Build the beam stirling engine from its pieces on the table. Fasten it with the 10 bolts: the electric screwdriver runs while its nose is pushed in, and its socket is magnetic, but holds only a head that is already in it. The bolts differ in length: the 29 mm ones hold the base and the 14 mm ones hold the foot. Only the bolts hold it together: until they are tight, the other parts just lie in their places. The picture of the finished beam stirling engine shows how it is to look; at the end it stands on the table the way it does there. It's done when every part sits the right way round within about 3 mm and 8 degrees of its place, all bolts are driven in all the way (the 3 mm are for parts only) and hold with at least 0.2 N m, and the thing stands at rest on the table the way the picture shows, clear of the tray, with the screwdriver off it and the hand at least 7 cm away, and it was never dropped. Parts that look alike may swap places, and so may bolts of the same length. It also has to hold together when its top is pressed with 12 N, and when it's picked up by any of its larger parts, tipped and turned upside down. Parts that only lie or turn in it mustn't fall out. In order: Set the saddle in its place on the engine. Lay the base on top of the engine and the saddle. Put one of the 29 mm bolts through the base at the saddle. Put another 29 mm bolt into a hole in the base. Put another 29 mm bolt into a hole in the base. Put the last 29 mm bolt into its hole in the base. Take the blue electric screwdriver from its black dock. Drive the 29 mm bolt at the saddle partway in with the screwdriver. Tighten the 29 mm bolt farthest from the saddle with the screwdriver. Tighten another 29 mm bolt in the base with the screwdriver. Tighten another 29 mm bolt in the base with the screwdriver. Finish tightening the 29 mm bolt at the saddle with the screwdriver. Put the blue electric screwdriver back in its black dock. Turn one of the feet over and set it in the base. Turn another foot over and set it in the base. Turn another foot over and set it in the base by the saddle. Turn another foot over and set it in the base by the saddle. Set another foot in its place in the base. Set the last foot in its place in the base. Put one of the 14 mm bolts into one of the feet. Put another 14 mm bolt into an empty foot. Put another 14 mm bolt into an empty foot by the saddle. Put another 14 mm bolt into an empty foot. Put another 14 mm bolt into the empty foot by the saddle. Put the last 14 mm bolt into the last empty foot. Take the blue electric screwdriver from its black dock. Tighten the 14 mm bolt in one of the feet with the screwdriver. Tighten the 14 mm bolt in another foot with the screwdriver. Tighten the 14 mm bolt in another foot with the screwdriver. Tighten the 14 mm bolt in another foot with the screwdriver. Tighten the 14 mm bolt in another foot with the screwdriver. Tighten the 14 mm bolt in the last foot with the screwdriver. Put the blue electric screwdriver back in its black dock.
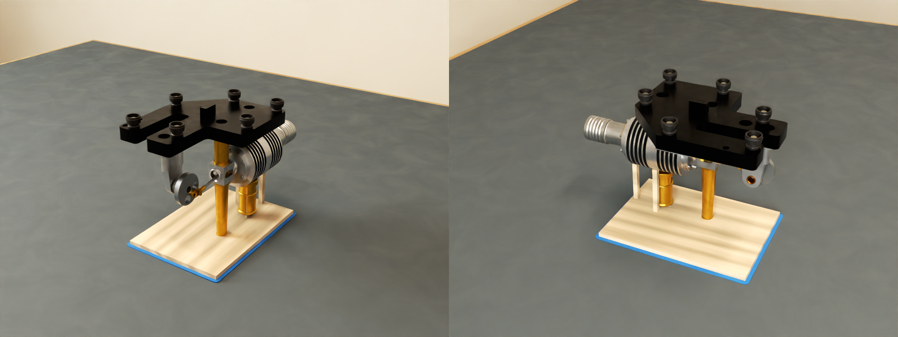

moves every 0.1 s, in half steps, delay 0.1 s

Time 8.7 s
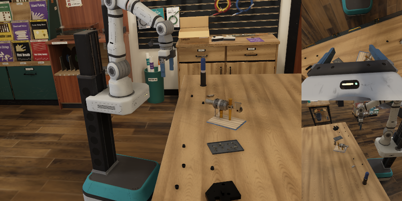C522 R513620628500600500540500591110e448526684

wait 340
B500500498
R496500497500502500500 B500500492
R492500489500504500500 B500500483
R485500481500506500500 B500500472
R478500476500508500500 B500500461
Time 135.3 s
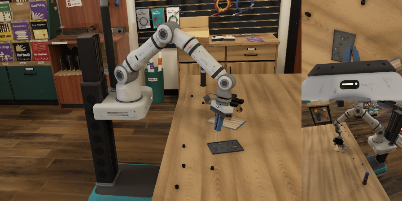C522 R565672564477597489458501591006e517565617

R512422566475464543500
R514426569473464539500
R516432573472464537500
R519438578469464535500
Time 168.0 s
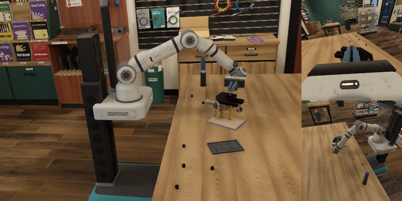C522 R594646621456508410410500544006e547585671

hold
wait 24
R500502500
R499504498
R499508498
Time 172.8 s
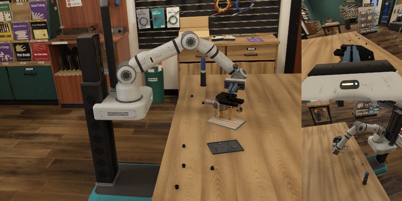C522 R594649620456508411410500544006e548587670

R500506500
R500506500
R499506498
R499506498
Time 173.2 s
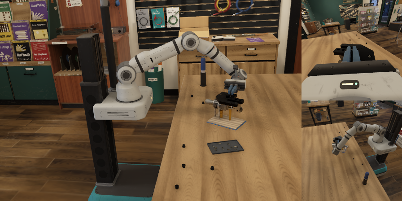C522 R594650620456508411410500544006e548588670

R500504500
R500504500
R500504500
R500506500
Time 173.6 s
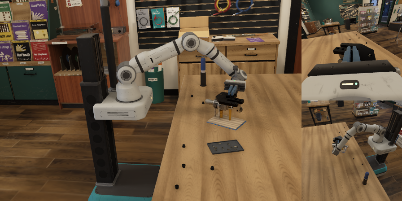C522 R594651620456508411410500544006e548589670

R500508500
hold
hold
hold
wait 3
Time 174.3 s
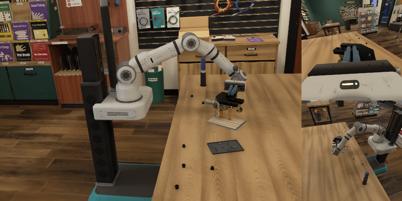C522 R594651620456507410410500544006e549589671

hold
R500504500
R500500500
R500494500
R500490500
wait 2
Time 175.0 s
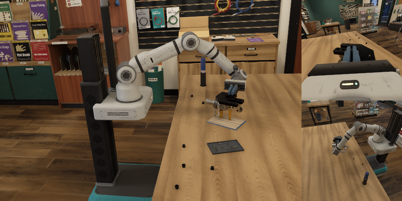C522 R594650620456508411410500544006e548588670

hold
hold
hold
hold
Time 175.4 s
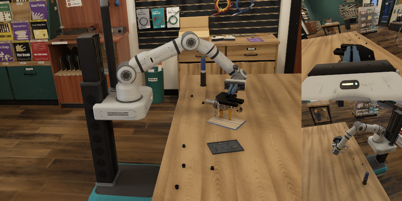C522 R594650620456508411410500544006e548588670

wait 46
R497498499
hold
hold
R500500500
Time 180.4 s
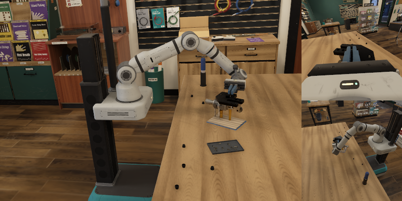C522 R594650620456508410410500544006e548588670

hold
hold
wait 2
R500502500
R500504500
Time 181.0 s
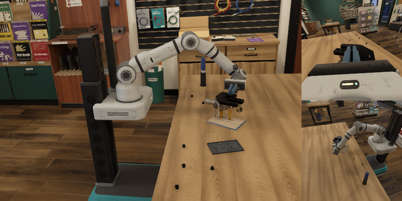C522 R594650620456508411410500544006e548588670

R500506500
R498506501
R498506501
R500506500
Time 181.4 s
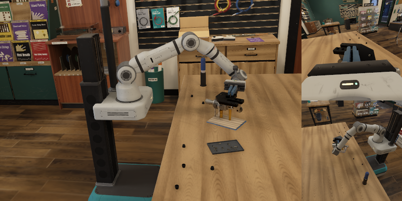C522 R594651620456508411410500544006e548588670

R500508500
hold
hold
hold
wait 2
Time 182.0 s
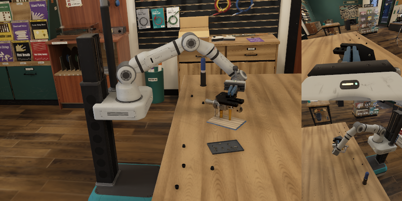C522 R594651620456507410410500544006e548589671

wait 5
R500502500
R500498500
R500492500
R500490500
hold
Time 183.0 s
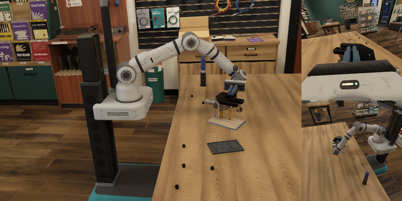C522 R594651620456508411410500544006e548588670

hold
hold
hold
hold
hold
R499500498
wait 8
R497500499
R497502499
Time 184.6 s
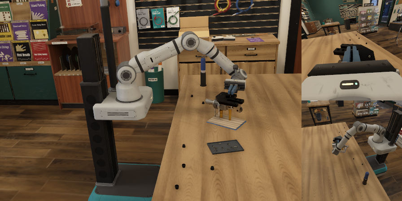C522 R594650620456508411410500544006e548588670

R499506498
R499506498
R500506500
R500506500
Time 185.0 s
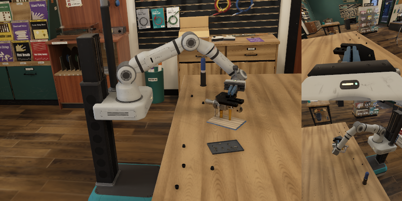C522 R594651620456508411410500544006e548588670

R500506500
R499508498
hold
hold
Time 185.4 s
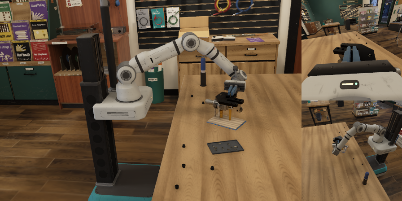C522 R594651620456507410410500544006e548589670

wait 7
R499504498
R499500498
R499494498
R500490500
hold
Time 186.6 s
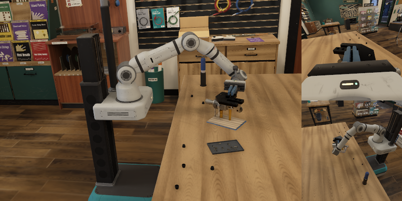C522 R594651620456508411410500544006e548588670

hold
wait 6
R501500502
hold
hold
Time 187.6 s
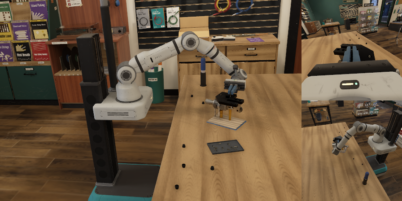C522 R594650620456508411410500544006e548588670

hold
hold
hold
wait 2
R502500504
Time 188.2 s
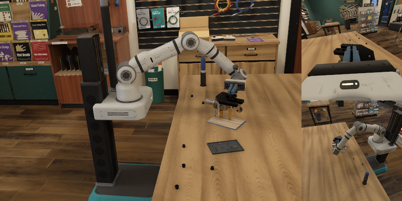C522 R594650620456508411410500544006e548588670

hold
hold
hold
hold
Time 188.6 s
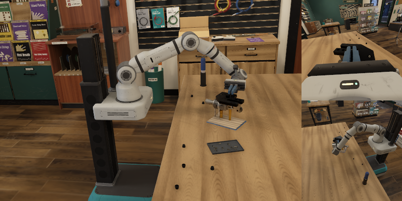C522 R595650620456508411410500544006e548588671

hold
hold
hold
hold
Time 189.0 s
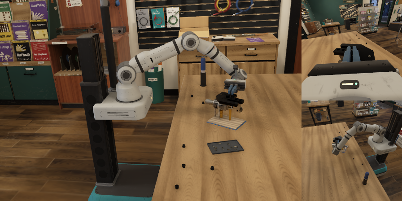C522 R595650620456508411410500544006e548588671

hold
R498504501
R499506503
R501506502
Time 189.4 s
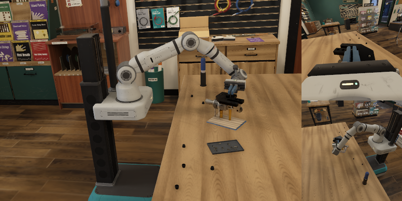C522 R594650621456508411410500544006e548588671

R500506500
R500506500
R500506500
R500508500
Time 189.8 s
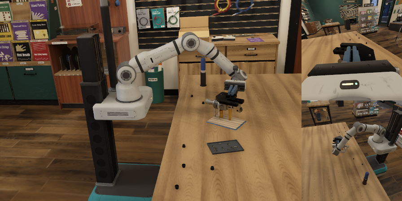C522 R595651621456507410410500544006e548589671

hold
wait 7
R500506500
R500502500
R500496500
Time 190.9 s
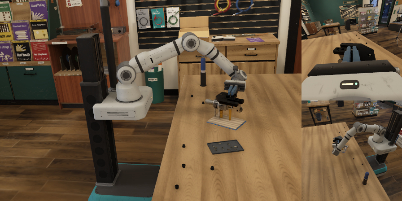C522 R595651621456507410410500544006e548589671

R500492500
R500490500
hold
hold
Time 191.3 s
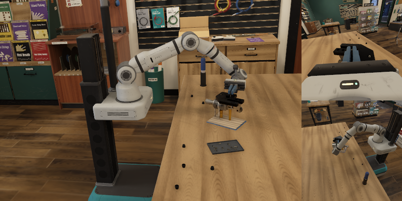C522 R595650621456508411410500544006e548588671

hold
hold
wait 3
R498500496
R500500496
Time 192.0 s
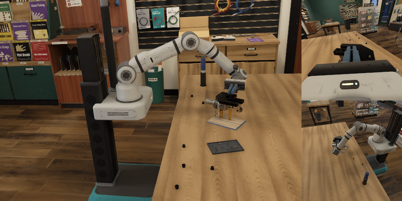C522 R595650621456508411410500544006e548588671

hold
hold
hold
hold
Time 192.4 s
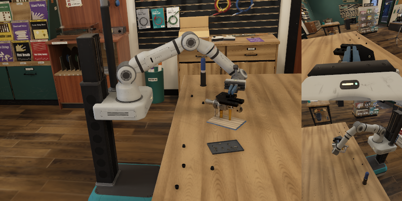C522 R595650620456508411410500544006e548588670

hold
hold
R500502500
R500504500
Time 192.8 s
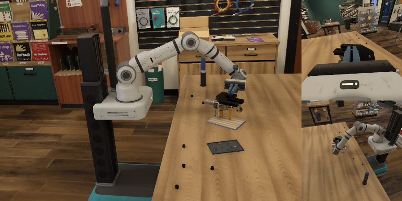C522 R595650620456508411410500544006e548588670

R500506500
R500506500
R500506500
R500506500
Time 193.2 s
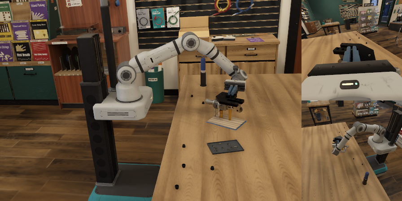C522 R595651620456508411410500544006e548589670

R502506499
R502506499
hold
R499506498
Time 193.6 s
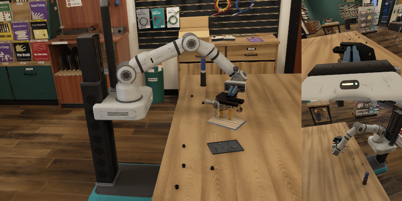C522 R595652620456508411410500544006e549590670

hold
hold
hold
hold
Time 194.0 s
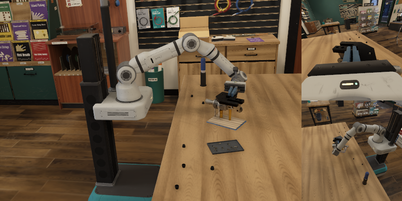C522 R595653620456508411410500544006e549590670

hold
hold
R500500500500500500514
R500500500500500500505
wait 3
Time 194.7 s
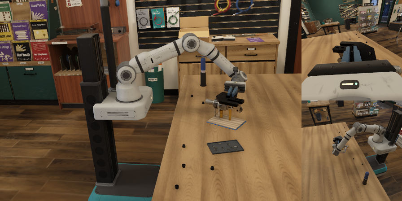C522 R595653620456508411410500544011e549590670

hold
hold
hold
hold
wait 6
